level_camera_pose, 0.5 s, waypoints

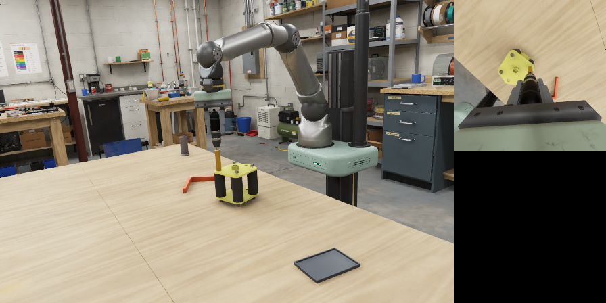R -49 190 1034, 0 100 1, -100 0 -1, 30. Base. Camera 426, -2 24 97, 100 7 0
R488547508500600501400500499030 B500500500

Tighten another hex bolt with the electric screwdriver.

R495542508500600500400500499001
